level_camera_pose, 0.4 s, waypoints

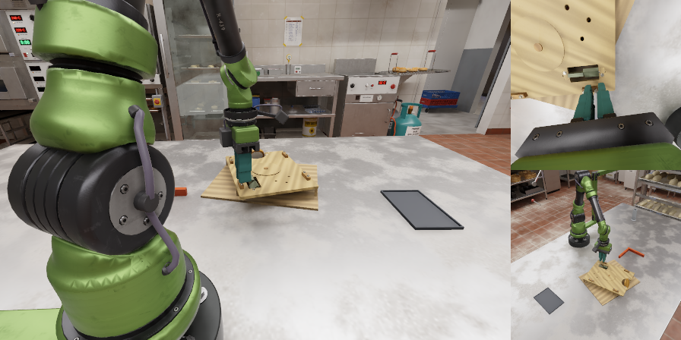R -31 245 493, 1 100 0, 32 0 -95, 11. Camera 314, -1 43 90, 100 1 0
R492561373501600500532500405011

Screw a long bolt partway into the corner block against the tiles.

R493562373
